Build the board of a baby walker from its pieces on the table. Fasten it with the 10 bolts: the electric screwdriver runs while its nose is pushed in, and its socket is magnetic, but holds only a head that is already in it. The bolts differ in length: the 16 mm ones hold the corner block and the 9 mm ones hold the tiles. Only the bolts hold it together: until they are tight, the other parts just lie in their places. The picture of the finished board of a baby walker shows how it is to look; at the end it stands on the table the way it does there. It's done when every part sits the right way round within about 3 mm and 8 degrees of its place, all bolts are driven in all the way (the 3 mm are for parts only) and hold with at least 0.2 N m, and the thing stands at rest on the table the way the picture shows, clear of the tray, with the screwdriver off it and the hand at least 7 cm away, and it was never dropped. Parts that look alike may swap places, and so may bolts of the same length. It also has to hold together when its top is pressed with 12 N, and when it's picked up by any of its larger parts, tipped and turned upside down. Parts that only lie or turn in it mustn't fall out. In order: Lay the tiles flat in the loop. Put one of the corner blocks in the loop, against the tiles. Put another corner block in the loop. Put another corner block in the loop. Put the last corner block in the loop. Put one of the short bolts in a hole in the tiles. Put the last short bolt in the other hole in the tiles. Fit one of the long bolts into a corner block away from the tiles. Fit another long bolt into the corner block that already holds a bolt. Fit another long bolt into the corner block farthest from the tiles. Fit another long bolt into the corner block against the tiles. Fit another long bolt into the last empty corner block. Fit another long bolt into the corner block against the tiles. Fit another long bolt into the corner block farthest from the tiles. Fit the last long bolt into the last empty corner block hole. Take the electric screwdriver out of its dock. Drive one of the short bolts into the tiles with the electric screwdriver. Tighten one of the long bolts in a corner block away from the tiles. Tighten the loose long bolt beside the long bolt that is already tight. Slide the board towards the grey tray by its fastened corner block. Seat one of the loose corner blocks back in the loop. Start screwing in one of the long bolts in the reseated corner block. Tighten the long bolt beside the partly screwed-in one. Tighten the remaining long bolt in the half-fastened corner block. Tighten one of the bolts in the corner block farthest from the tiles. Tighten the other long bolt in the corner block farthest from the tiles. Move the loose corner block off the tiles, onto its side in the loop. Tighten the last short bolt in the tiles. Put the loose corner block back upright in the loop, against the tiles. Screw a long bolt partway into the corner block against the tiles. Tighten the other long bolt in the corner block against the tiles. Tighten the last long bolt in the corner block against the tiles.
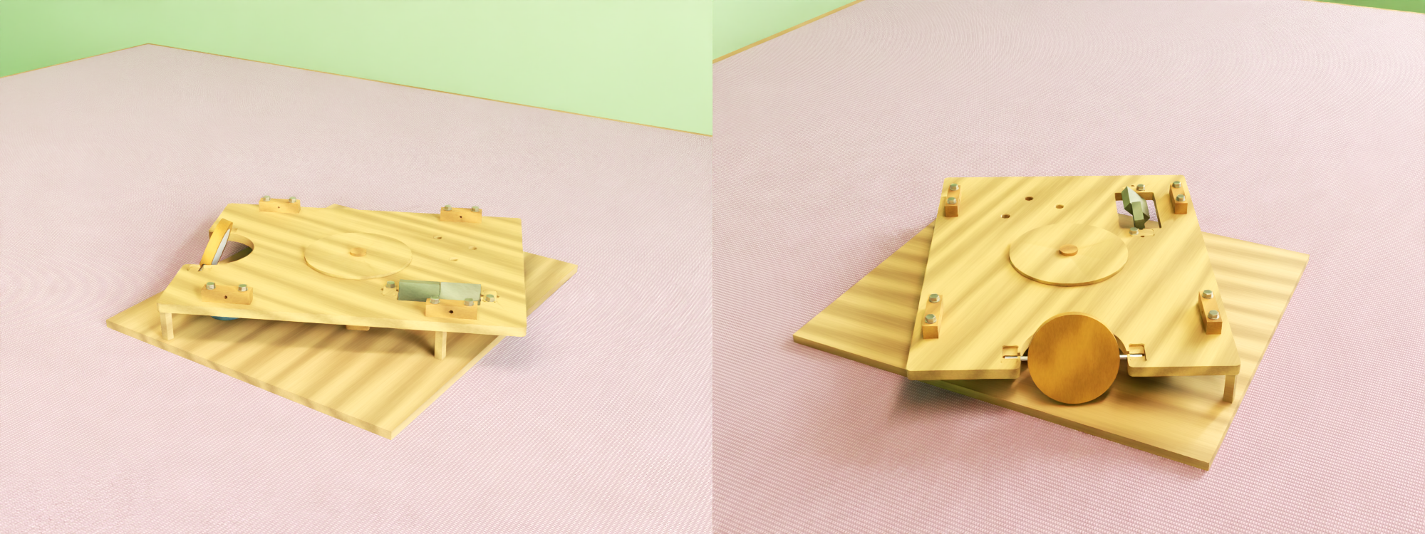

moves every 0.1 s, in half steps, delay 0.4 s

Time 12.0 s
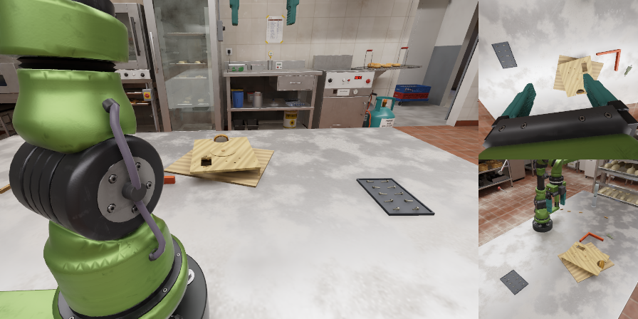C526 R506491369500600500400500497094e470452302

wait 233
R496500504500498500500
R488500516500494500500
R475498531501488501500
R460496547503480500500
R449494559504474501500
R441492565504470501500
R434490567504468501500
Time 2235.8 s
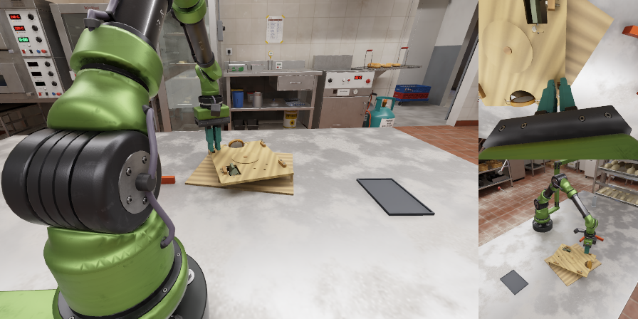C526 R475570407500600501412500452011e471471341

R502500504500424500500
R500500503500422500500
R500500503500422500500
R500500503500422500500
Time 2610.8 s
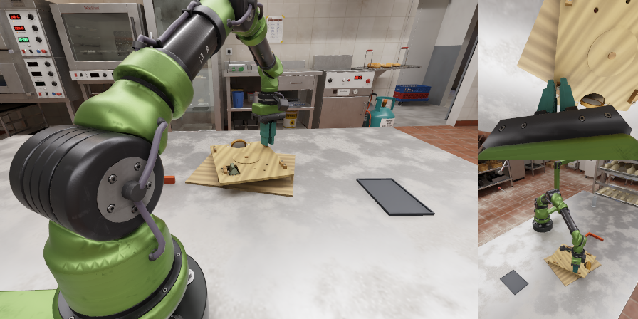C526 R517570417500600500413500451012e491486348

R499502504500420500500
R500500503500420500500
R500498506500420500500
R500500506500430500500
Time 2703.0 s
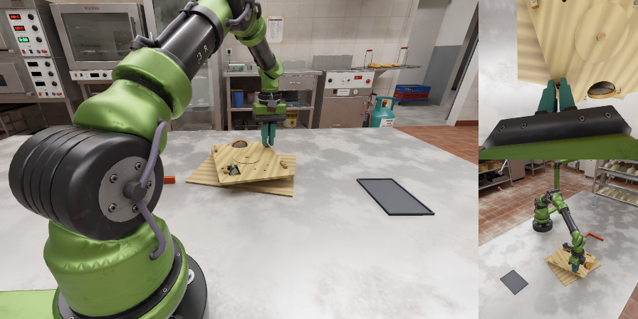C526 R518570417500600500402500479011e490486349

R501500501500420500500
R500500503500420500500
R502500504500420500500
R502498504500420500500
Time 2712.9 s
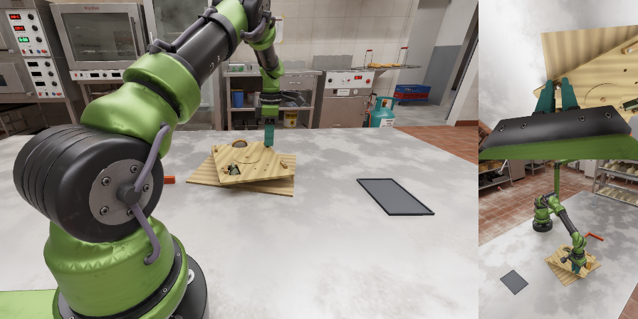C526 R519570418501600499493499400017e496489348

R499500501500478500500
hold
hold
hold
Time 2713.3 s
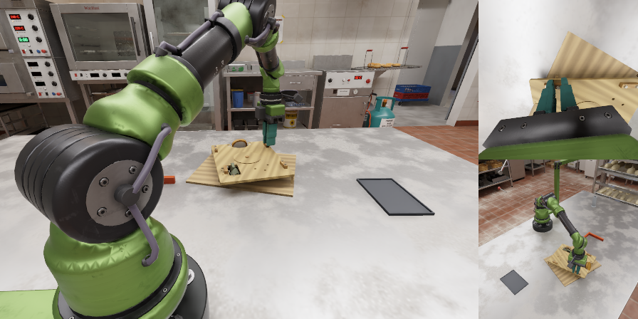C526 R519570419500600500541500409011e498490347

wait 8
R500500500500500500497
hold
hold
hold
R500500500500500500497
hold
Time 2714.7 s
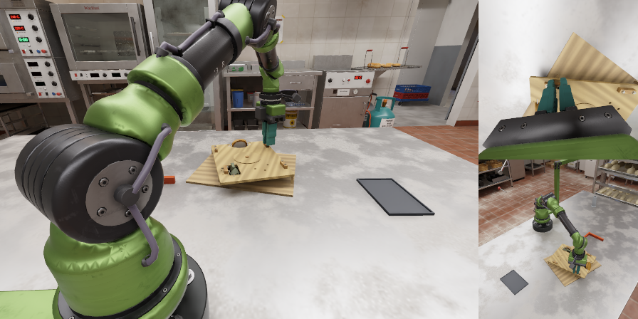C526 R519571419500600500546499411011e498490347

hold
R501500499500510500500
R501498499500526500500
R503498497500548500500
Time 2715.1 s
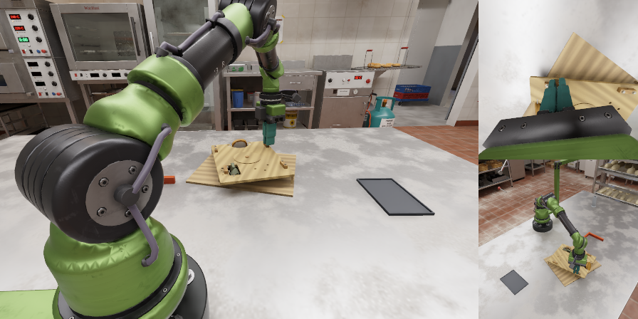C526 R519571419500600500546500411006e498490347

R501498496500566500500
R501498496501576499500
R500498497501580499500e496494499
R500498497500580500500
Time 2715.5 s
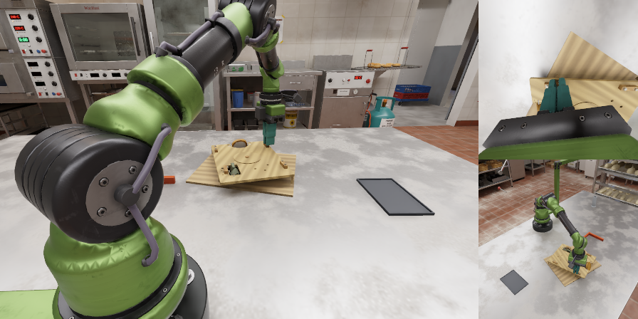C526 R519571419500600500538500408006e498490347

R500500497500580500500
R497500497500580500500
R497500497500580500500
R497500497500580500500
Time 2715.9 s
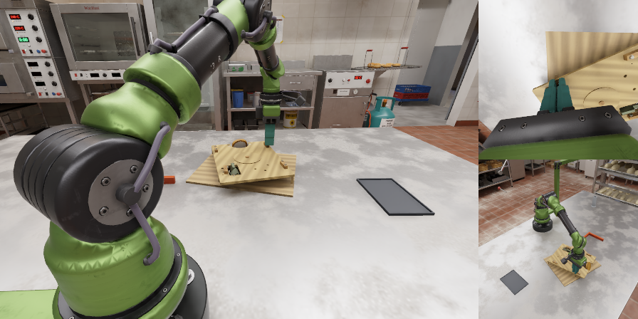C526 R519571418500600500486500401006e497489347

R496500496500580500500
R496500496500580500500
R496500496500580500500
R496500499500580500500
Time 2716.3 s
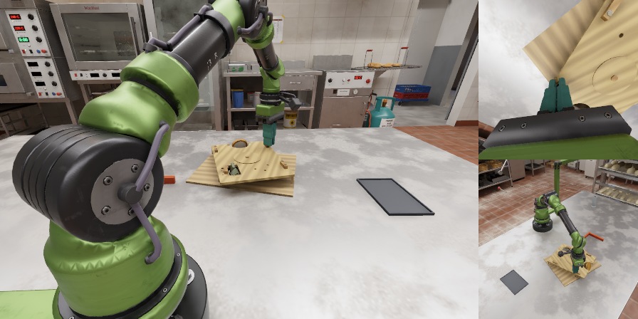C526 R519571417500600500433500425006e495488348

R496500499499580501500
R496500499499580501500
R496498499500580500500
R494498500500580500500
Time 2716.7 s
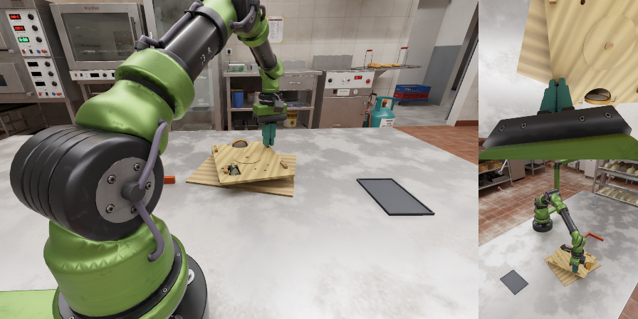C526 R518571417501600500403501475006e491486348

R496498502500580500500
R494500503500580500500
R497500503500580500500
R497500503501580501500
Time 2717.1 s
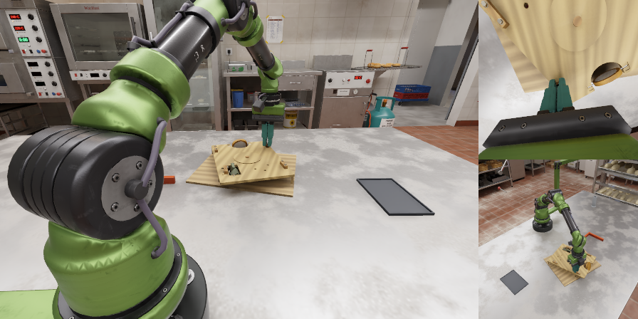C526 R517571417500600500406500533006e488486350

R497500506501580501500
R497500506500580500500
R499500504500580500500
R499500504501570501500
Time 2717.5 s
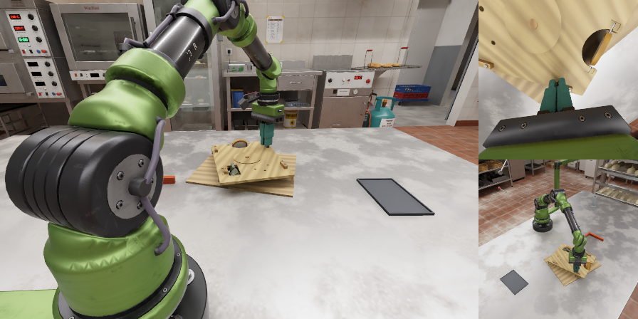C526 R517571417501600500440501580006e484486352

R500500503501552501505
R499500501500532500500
hold
hold
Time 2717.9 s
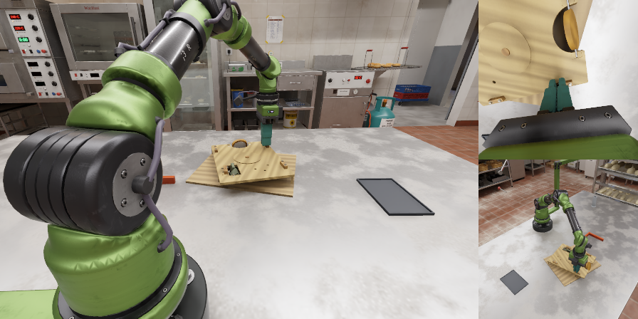C526 R516571418501600500496500600006e481488353

hold
R501500499500490500500
R501498499500474500500
R500500497500454500500
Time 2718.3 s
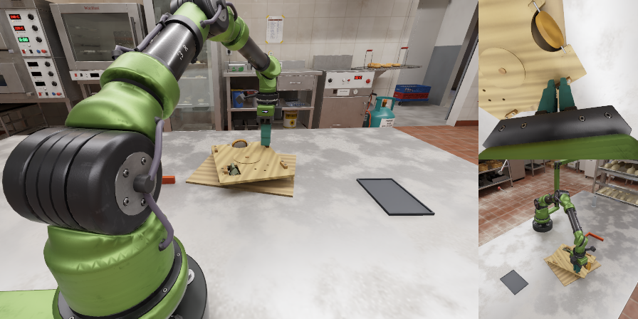C526 R516571419500600500522500598011e479489354

R500500497500434500500
R501500496500422500500
R503500494500420500500
R501502496500420500500
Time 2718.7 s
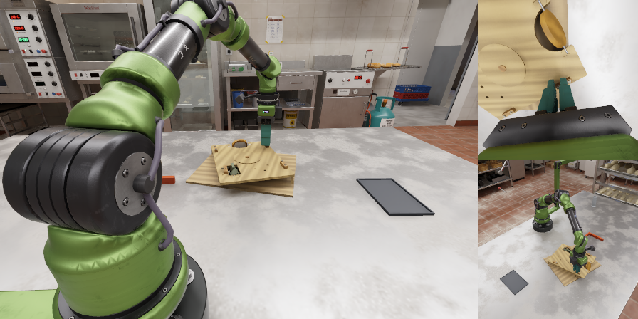C526 R516570418500600500513500599011e480488354

R503500497500420500500
R503500497500420500500
R503500497500420500500
R504500498499420499500
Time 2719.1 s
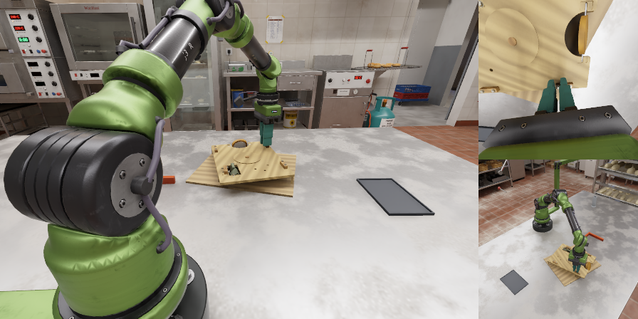C526 R516571417500600500461500592011e483487352

R504500498499420499500
R504500498500422500500
R504500498500420500500
R504500501500420500500
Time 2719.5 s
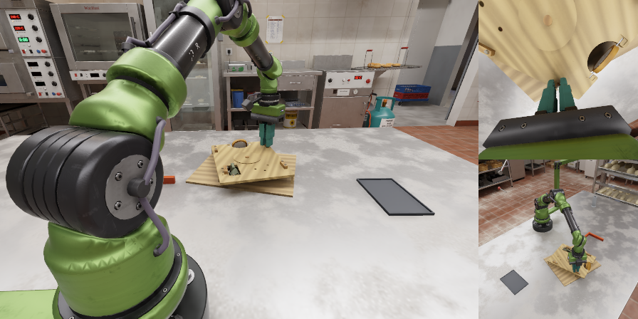C526 R517571417500600500421500561011e486486350

R504502501500420500500
R504502501500420500500
R504500501499420499500
R504498501499420499500
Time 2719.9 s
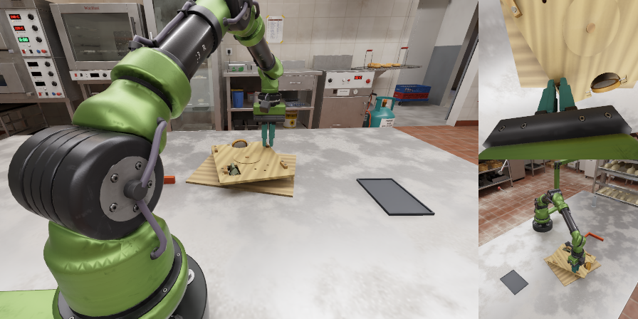C526 R518571417500600500400500499011e490486349

R503500503500420500500
R503500503500420500500
R500500503500420500500
R500500503500420500500
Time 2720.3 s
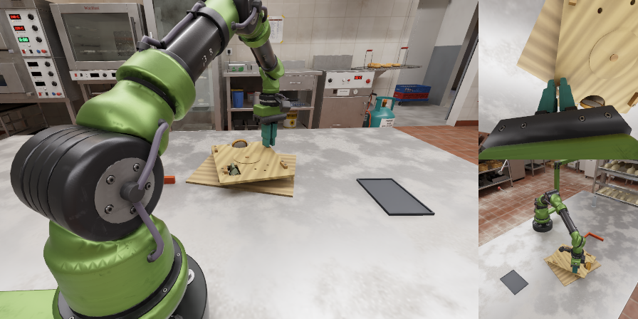C526 R518571417501600500417500444011e493487348

R502500504500420500500
R500498506499420499500
R500498506499422499500
R497500506500432500500
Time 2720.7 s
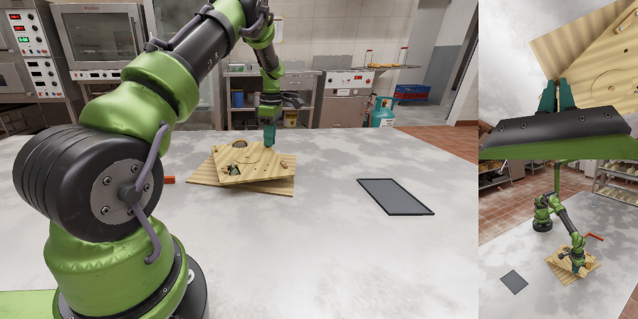C526 R519571417501600500463500407011e496488347

R499502504500446500500
R500500503500466500500
R501500501500486500500
R500500500
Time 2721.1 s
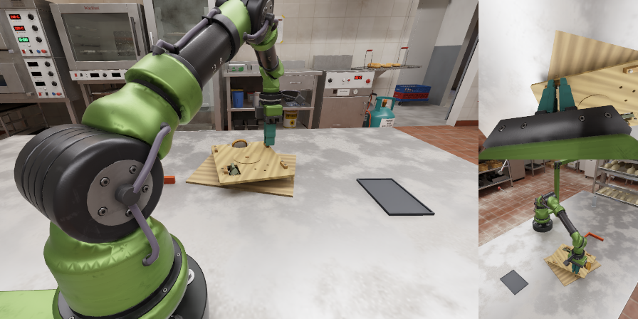C526 R519570418501600500520500402011e498489347

hold
hold
hold
hold
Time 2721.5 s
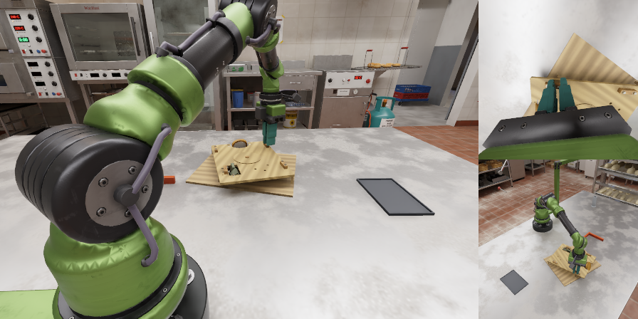C526 R519571419501600500546500411011e499490347

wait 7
R500500500500500500497
hold
hold
R499500501500500500497
R500500500
hold
R500500500500504500508
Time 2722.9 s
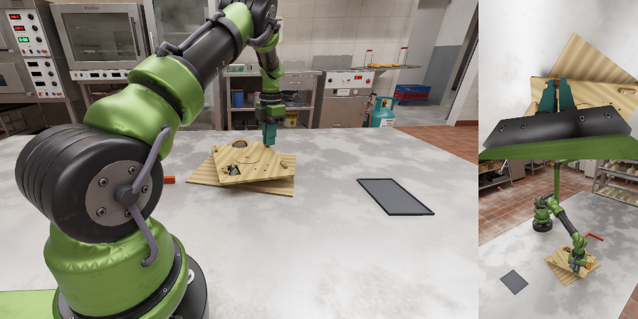C526 R519571419501600500546500411007e499490347

R500500500500520500500
R500500500500538500500
R500500497500558500500
R501500496501572501500
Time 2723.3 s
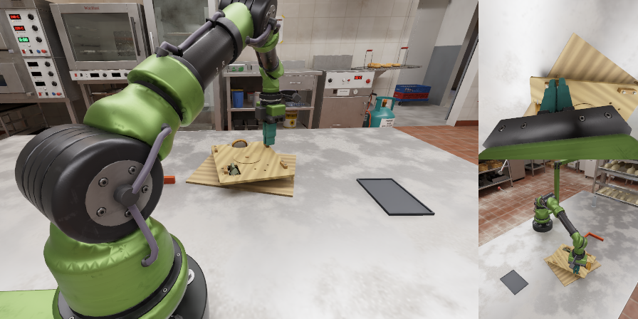C526 R519571419501600500546499411006e498490347

R498500496501580501500
R498500496500580500500
R497500494500580500500e494494500
R496500496500580500500
